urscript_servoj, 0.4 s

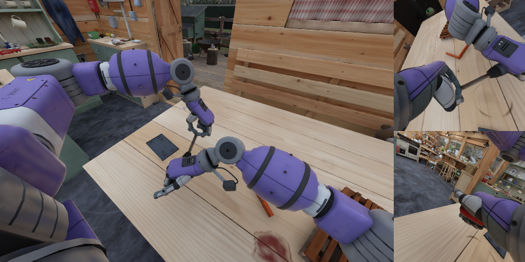R joints 91 5 -86 94 -76 56 135, 267 206 91, -29 16 -94, -50 81 29, 0, tips 67 95 79, 21 40 79, 5 37 75, -12 35 68. L joints 116 68 -89 107 106 -71 -34, 445 247 160, -16 19 -97, -30 93 23, 0, tips 17 -41 106, 19 -53 107, 7 -45 63, -10 -43 56. Torso joints 387. Base. Head 35 44. Camera 167 48 510, 59 42 -69, 58 -82 0
servoj([1.5857, 0.0806, -1.4993, 1.6378, -1.3211, 0.9749, 2.3543]) # right
rq_move(255) # right
set_thumb([0.067, 0.095, 0.079]) # right
set_index([0.021, 0.040, 0.079]) # right
set_middle([0.005, 0.037, 0.075]) # right
set_ring([-0.012, 0.035, 0.068]) # right
servoj([2.0277, 1.1894, -1.5549, 1.8696, 1.8454, -1.2359, -0.5939]) # left
rq_move(255) # left
set_thumb([0.017, -0.041, 0.106]) # left
set_index([0.019, -0.053, 0.107]) # left
set_middle([0.007, -0.045, 0.063]) # left
set_ring([-0.010, -0.043, 0.056]) # left
set_torso([0.387])
set_base([0.000, 0.000, 0.0000])
set_head([0.6178, 0.7662])

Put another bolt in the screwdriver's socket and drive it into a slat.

servoj([1.5881, 0.0805, -1.5005, 1.6422, -1.3247, 0.9732, 2.3579]) # right
set_thumb([0.064, 0.096, 0.079]) # right
set_index([0.022, 0.040, 0.073]) # right
set_middle([0.005, 0.039, 0.067]) # right
set_ring([-0.011, 0.037, 0.062]) # right
servoj([2.0279, 1.1797, -1.5508, 1.8499, 1.8483, -1.2416, -0.6030]) # left
rq_move(254) # left
set_thumb([0.018, -0.046, 0.103]) # left
set_index([0.020, -0.048, 0.104]) # left
set_ring([-0.010, -0.043, 0.057]) # left
